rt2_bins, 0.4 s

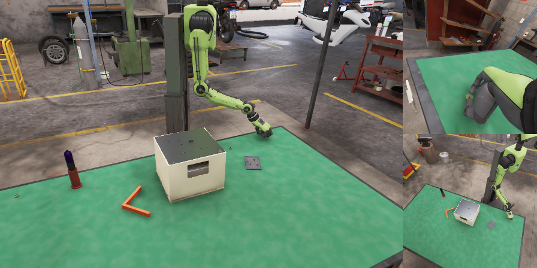R 474 -212 7, 9 19 -98, 91 -41 0, 4, tips 17 33 106, 19 60 107, 7 44 66, -10 42 58. Base. Camera 338 -1704 846, -14 86 -49, 99 17 1

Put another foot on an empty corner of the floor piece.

0 130 125 130 96 142 170 255 128 128 128 128 128 128 128 128 128 128 128 128 128 128 128
